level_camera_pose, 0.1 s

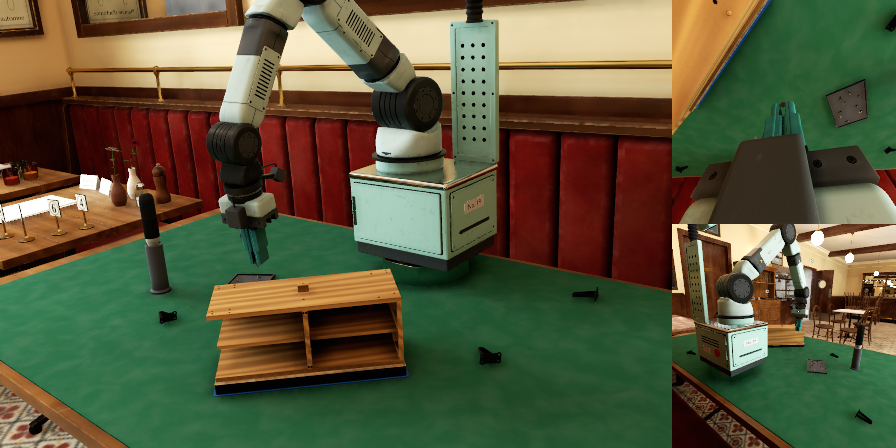R -179 420 1191, 7 99 13, -86 -1 51, 6. Camera 573, -2 30 95, 100 8 0
R455605548507599513414499551006

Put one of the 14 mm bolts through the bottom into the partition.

R462599537496600495409499541004
